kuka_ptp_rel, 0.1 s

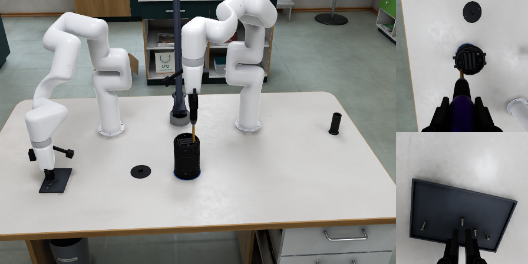R joints -2 12 -26 138 10 31 -135, 432 -530 45, 0 0 -100, 99 17 0, 9. L joints 12 -3 25 99 1 84 130, 424 45 357, 0 0 -100, -100 -5 0, 35. Camera 1772 -24 1119, -83 5 -56, 6 100 0

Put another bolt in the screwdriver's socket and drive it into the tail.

R: PTP_REL {A1 -0.13, A2 0.37, A3 0.18, A4 -0.01, A5 0.32, A6 -0.32, A7 -0.22}
R: GRIP(9.0)
L: GRIP(0.0)
